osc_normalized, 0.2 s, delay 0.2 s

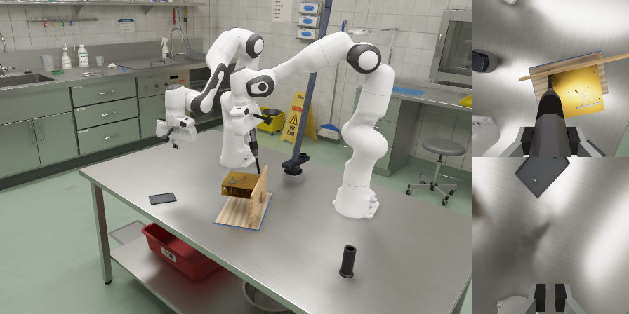R 443 -374 199, 0 0 -100, 34 -94 0, 10. L 326 -15 312, -11 21 -97, 96 26 -5, 33. Camera 1508 967 858, -68 -62 -39, -68 73 3

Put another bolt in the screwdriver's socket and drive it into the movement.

[0.000, 0.000, 0.000, 0.000, 0.000, 0.000, 0.76, -0.022, 0.040, 0.007, -0.065, -0.037, 0.000, 1.00]
